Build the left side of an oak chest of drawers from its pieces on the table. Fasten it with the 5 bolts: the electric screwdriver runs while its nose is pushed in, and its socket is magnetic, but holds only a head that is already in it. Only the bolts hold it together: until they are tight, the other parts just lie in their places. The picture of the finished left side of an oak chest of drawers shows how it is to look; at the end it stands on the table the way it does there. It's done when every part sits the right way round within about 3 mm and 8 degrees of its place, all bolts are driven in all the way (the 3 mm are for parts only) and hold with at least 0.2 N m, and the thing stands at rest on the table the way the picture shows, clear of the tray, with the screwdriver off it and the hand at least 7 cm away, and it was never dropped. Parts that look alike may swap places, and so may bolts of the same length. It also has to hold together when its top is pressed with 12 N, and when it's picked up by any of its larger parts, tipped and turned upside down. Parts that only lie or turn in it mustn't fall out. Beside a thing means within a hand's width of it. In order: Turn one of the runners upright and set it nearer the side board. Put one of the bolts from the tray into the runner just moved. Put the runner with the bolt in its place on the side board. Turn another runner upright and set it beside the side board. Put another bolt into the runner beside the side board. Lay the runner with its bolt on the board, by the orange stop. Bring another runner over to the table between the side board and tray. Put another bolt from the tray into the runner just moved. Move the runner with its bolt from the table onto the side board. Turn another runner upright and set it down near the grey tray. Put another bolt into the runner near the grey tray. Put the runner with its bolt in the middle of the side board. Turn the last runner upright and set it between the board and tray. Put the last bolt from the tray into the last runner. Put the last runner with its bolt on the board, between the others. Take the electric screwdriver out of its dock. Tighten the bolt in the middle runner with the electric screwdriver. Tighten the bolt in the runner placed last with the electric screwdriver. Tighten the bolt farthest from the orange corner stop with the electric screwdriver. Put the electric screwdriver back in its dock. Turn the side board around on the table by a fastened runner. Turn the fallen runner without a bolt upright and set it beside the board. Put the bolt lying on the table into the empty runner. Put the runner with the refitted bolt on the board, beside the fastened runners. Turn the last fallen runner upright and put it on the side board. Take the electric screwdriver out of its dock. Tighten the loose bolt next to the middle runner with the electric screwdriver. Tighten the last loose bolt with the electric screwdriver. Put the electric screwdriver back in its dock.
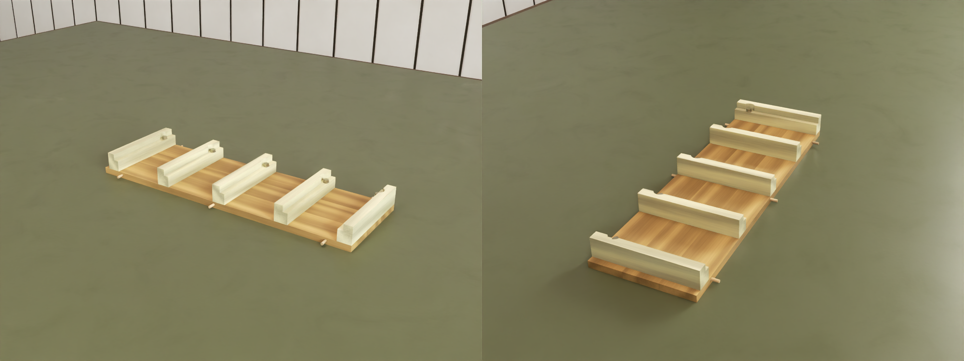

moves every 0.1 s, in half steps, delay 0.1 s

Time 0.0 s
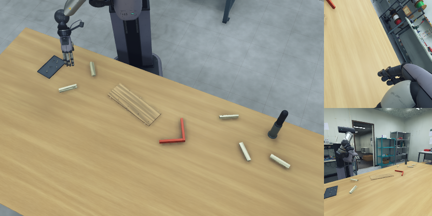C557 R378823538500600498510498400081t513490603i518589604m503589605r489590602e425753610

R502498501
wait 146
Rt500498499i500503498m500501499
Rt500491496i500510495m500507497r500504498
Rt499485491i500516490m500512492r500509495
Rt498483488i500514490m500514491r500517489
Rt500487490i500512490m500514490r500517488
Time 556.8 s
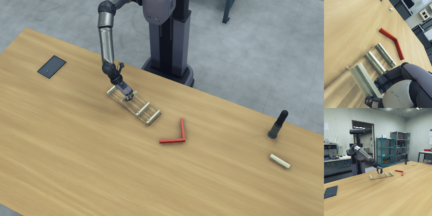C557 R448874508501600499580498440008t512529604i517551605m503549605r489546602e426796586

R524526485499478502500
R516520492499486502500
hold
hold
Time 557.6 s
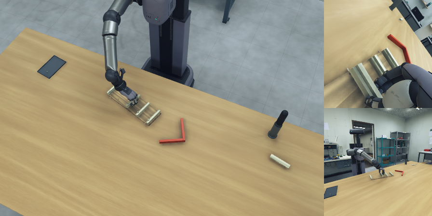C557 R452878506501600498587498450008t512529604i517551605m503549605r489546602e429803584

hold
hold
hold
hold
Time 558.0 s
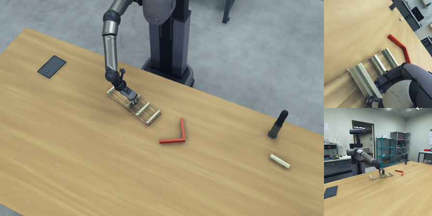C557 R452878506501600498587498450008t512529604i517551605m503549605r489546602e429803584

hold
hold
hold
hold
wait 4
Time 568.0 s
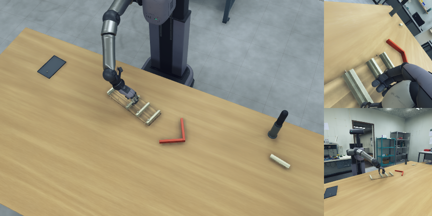C557 R451875506503600500589497454029t513518605i518560605m503560605r489560602e429803584

hold
hold
hold
hold
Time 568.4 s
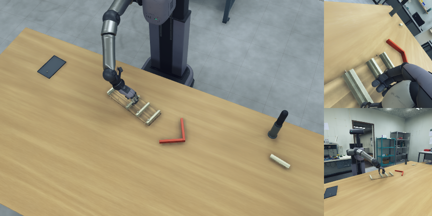C557 R451875506503600500589497454029t513518605i518560605m503560605r489560602e429803584

hold
hold
hold
hold
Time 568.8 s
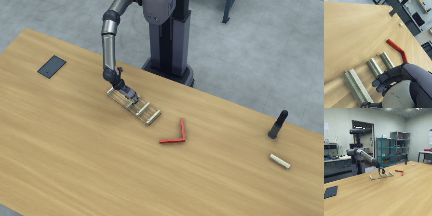C557 R451875506503600500589497454029t513518605i518560605m503560605r489560602e429803584

hold
hold
hold
hold
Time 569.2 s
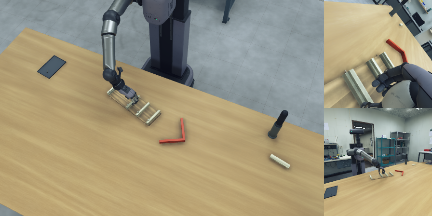C557 R451875506503600500589497454029t513518605i518560605m503560605r489560602e429803584

hold
hold
hold
hold
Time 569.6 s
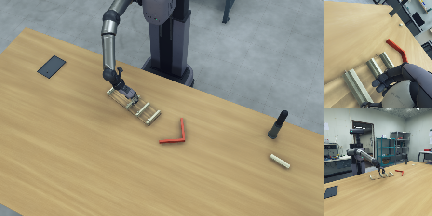C557 R451875506503600500589497454029t513518605i518560605m503560605r489560602e429803584

hold
hold
hold
hold
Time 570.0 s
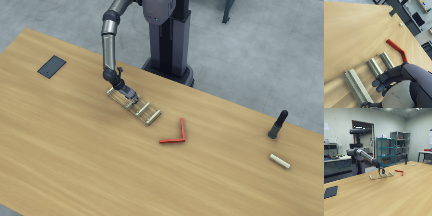C557 R451875506503600500589497454029t513518605i518560605m503560605r489560602e429803584

hold
hold
hold
hold
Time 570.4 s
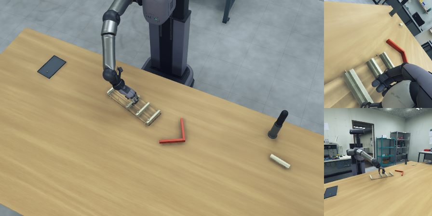C557 R451875506503600500589497454029t513518605i518560605m503560605r489560602e429803584

hold
hold
hold
R503490502t500492499i500508500m500508500r500509500
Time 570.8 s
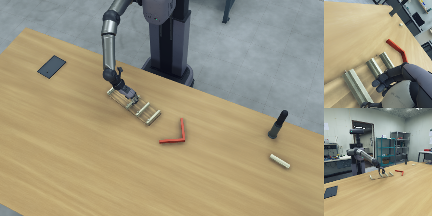C557 R451875506503600500589497454029t513518605i518560605m503560605r489560602e429803584

R502474507t500484499i500517500m500517500r500517500
R504454515499500502500t500477500i500524500m500523500r500520501
R504434525t500475497i500524497m500525498r500525498
R506420542496500502500t500476494i500525491m500525494r500525493
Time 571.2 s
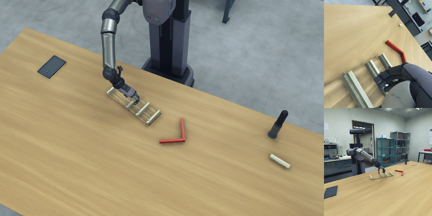C557 R451869507503600499589497454076t512495605i518584605m503583605r489583603e428797585

R509408562496500502500t499482492m500516494r500519492
R509406574495500504500m500511494r500511494
R510414580e485390566
R508428576498498503500t500498498
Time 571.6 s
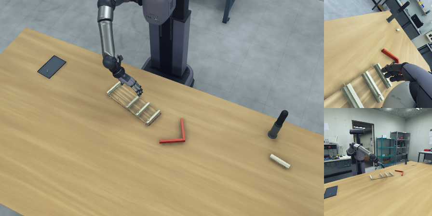C557 R452856516502600496589497454081t512478597i518601597m503600599r489601595e423779595

R507446570498498503500t501499499
R506466559498498503500
R505486546
R504500531499498502500
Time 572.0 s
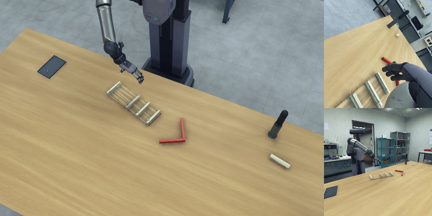C557 R453848527500600495589498455081t512477596i518601597m503602598r489602595e422768603

hold
R504502508
hold
hold
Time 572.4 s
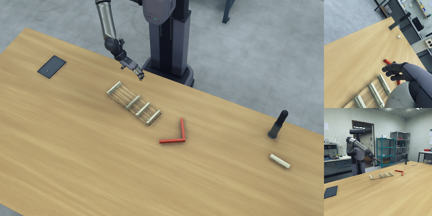C557 R453848530499600494590498456081t512477596i518601597m503602598r489602595e421768604

hold
hold
B500501500
B500504500
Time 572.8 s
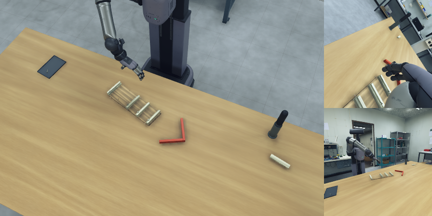C557 R453848530499600494590498455081t512477596i518601597m503602598r489602595e421767604

B501509500
R503500500 B502515500
B502522500
B502527499
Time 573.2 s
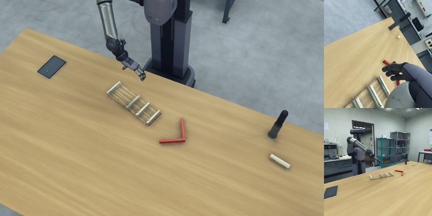C557 R457848528500600494589498455081t512477596i518601597m503602598r489602595e427768601

B503532499
B504537499
B504542500
B504547500
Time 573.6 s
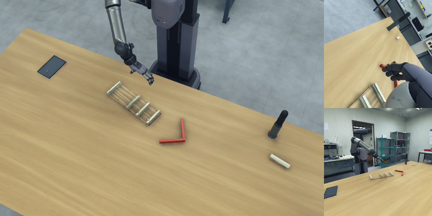C557 R469848520499600494589498455081t512477596i518601597m503602598r489602595e440768593

B504551499
B505555499
B506558499
B506562499
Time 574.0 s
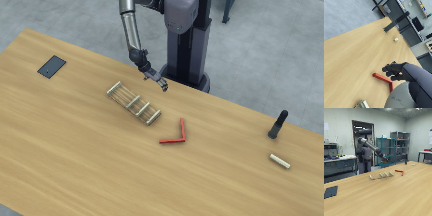C557 R489848509499600494589498455081t512477596i518601597m503602598r489602595e460768581

B506565499
B506568499
B506569499
B506571499
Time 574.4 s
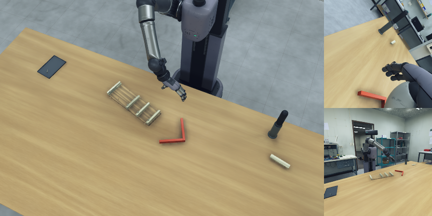C557 R513848494499600494589498455081t512477596i518601597m503602598r489602595e485768566

B507573499
B507574499
B507574499
B507573499
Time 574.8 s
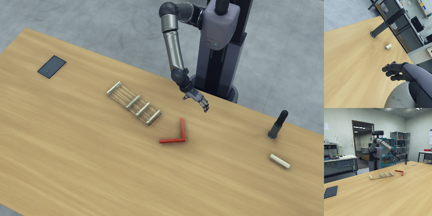C557 R540848477499600494589498455081t512477596i518601597m503602598r489602595e512768550

B507573498
B506572498
B506571499
B506569499
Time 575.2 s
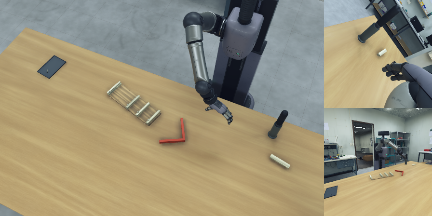C557 R567848461499600494589498454081t512477596i518601597m503602598r489602595e539768534

B506567499
B506564499
B506561499
B506557499
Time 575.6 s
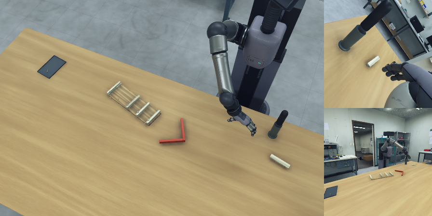C557 R591848446499600494589498454081t512477596i518601597m503602598r489602595e563768519

B505554499
B504550500
B504545500
B504540499
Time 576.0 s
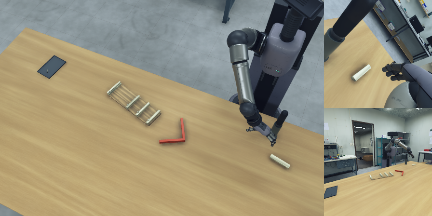C557 R611848434499600494589498454081t512477596i518601597m503602598r489602595e582768508

B503535499
B503530499
B502525500
B502520500
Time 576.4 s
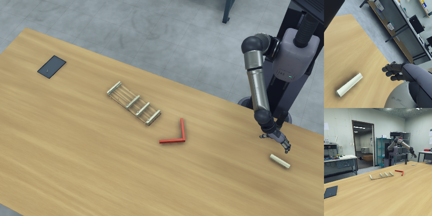C557 R623848426499600494588498453081t512477596i518601597m503602598r489602595e593768501

B501514500
B501508500
hold
hold
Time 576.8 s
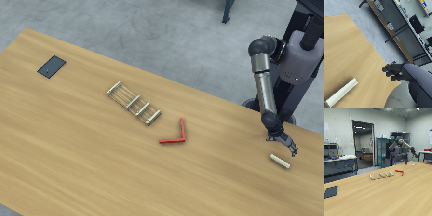C557 R628848423499600494589498454081t512477596i518601597m503602598r489602595e597768498

hold
hold
hold
hold
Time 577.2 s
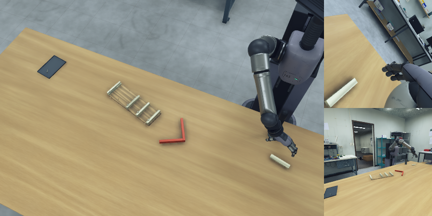C557 R627848423499600494589498453081t512477596i518601597m503602598r489602595e597768499

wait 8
R504506501
R512518501
R520538500
R528558496
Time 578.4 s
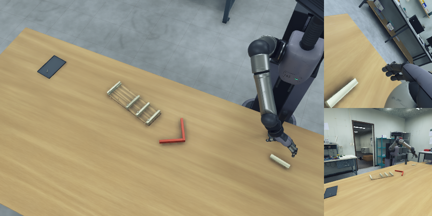C557 R628851423499600494588498453081t512477596i518601597m503602598r489602595e597769497

R532572497
R535578496
R532574497
R530564497
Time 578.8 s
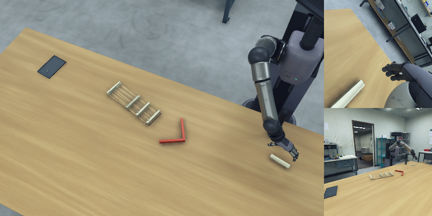C557 R633863422499600494589498453081t512477596i518601597m503602598r489602595e597775492

R525552496
R521542498
R516528499
R509516502
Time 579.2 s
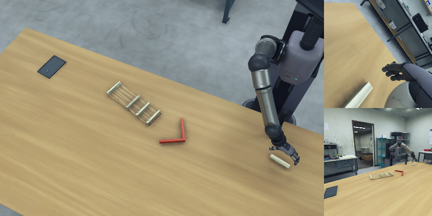C557 R637871422499600494588498453081t512477596i518601597m503602598r489602595e598780488

hold
hold
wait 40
R502498497498502499500
R502496484497508498500
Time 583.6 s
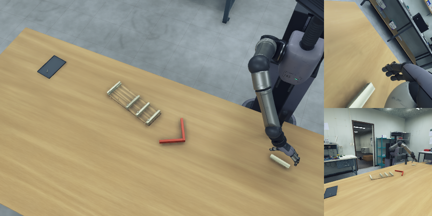C557 R637872422499600494588498453081t512477596i518601597m503602598r489602595e598781488

R499492464491520496500
R493486442484536491500e501508496
R484482421478552489500
R469478402475566486500
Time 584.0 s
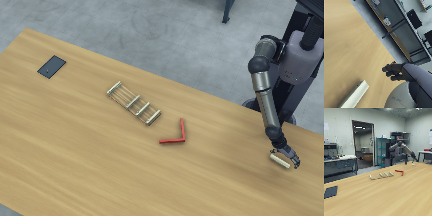C557 R637870416502599489582492443081t512477596i518601597m503602598r489602595e598782487

R449474392474582485500
R423474390474596485500
R395476397475608486500e489530492
R371486416481620488500e484536491
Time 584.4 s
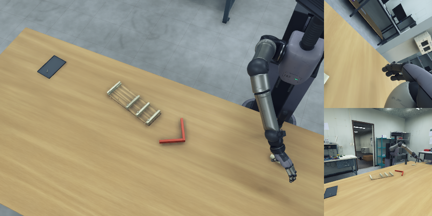C557 R627867399501597474547477415081t512477596i518601597m503602598r489602595e597786486

R348498446491628488500e483540492
R338514483503634490500e484540491
R338528523512634491500e486540492
R347538558520636490500
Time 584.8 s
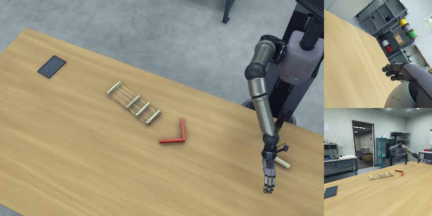C557 R603866391488596474479472406081t512477596i518601597m503602598r489602595e595792484

R361542589525636486500e489538494
R377536608526638482500
R389526619521640478500
R401510619514642478500
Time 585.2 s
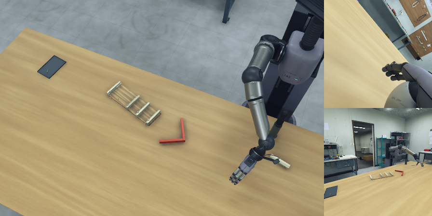C557 R581873406486599497417487446081t512477596i518601597m503602598r489602595e592797484

R412498611506638482500
R427490598500626487500
R442488581498606493500
R459486562497580498500
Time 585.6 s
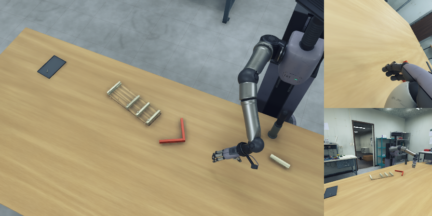C557 R568873423499600506401498516081t512477596i518601597m503602598r489602595e589800486

R474490541500554500500
hold
hold
R500496503500504500500
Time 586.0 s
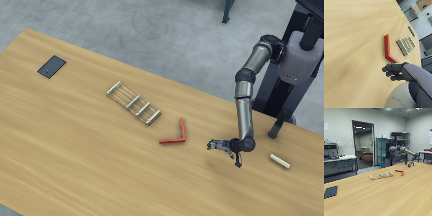C557 R564872429502600506411499545081t512477596i518601597m503602598r489602595e587802486

hold
hold
hold
hold
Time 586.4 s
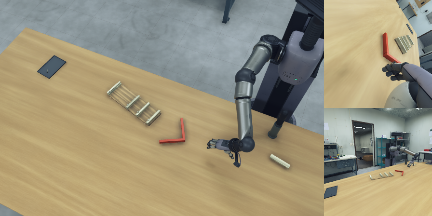C557 R564872429502600505411499546081t512477596i518601597m503602598r489602595e587801486

B499502500
B497509500
B493520500
B488532500
B484542500
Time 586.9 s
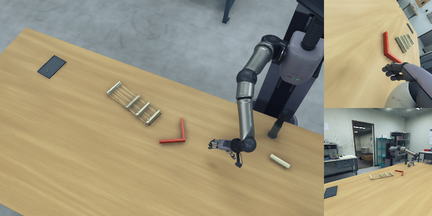C557 R569872429502600505411500546081t512477596i518601597m503602598r489602595e596801485

B482550500
B480555500
B478559500
B477561500
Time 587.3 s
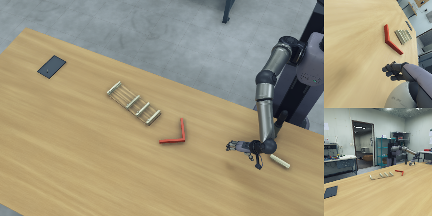C557 R594872426502600505411499546081t512477596i518601597m503602598r489602595e621801482

R503498502 B478561500
B479557500
B481552500
B483545501
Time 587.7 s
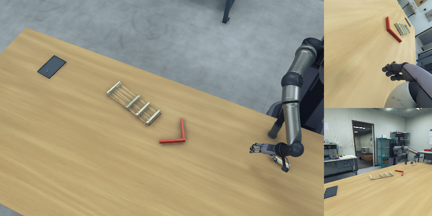C557 R624872423502600505411499546081t512477596i518601597m503602598r489602595e647801479

B486537500
B490527500
B495515500
hold
